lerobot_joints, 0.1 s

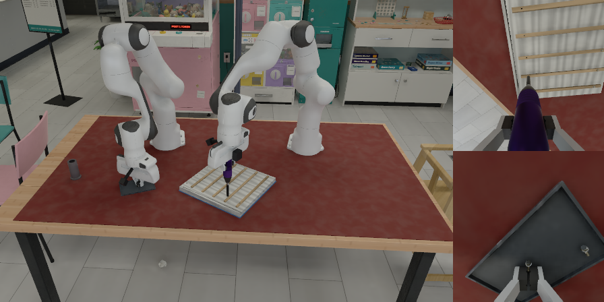R joints -36 23 18 153 -51 9 -127, 435 -405 16, 0 0 -100, -37 -93 0, 2. L joints 65 21 -29 115 17 48 -100, 531 -9 191, -3 -3 -100, -81 59 0, 35. Camera 1731 66 973, -86 -6 -51, -7 100 0
{"right_j1.pos": -35.8, "right_j2.pos": 22.8, "right_j3.pos": 17.8, "right_j4.pos": 152.6, "right_j5.pos": -51.0, "right_j6.pos": 8.9, "right_j7.pos": -127.1, "right_grip.pos": 3, "left_j1.pos": 64.9, "left_j2.pos": 21.0, "left_j3.pos": -28.6, "left_j4.pos": 115.3, "left_j5.pos": 16.7, "left_j6.pos": 47.7, "left_j7.pos": -99.9, "left_grip.pos": 44}

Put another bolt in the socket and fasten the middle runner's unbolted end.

{"right_j1.pos": -37.6, "right_j2.pos": 21.5, "right_j3.pos": 19.9, "right_j4.pos": 153.4, "right_j5.pos": -49.0, "right_j6.pos": 9.6, "right_j7.pos": -128.5, "right_grip.pos": 0, "left_j1.pos": 64.8, "left_j2.pos": 21.0, "left_j3.pos": -28.6, "left_j4.pos": 115.4, "left_j5.pos": 16.7, "left_j6.pos": 47.5, "left_j7.pos": -100.0, "left_grip.pos": 32}
